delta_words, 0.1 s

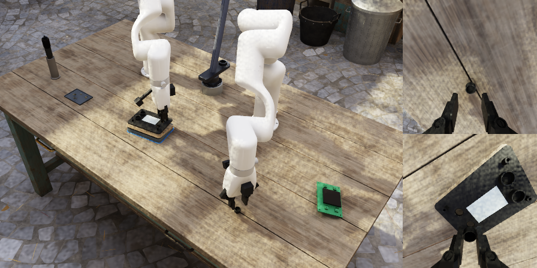R -159 1024 1323, 1 100 0, -40 1 91, 21. L 122 1051 883, -1 100 0, 92 1 40, 39. Camera 1878, 0 65 76, 100 0 0

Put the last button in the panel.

R down 6 tipaway 0 close 11 L right 1 down 11 away 2 tipaway 0
